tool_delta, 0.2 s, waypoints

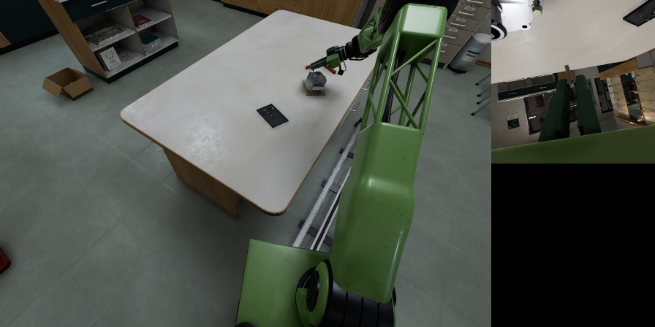R 326 575 999, -81 55 21, -25 0 -97, 10. Base. Head 10 55. Camera 724, 0 82 57, 100 0 0

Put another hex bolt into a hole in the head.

R517460477501479501490 B500500500
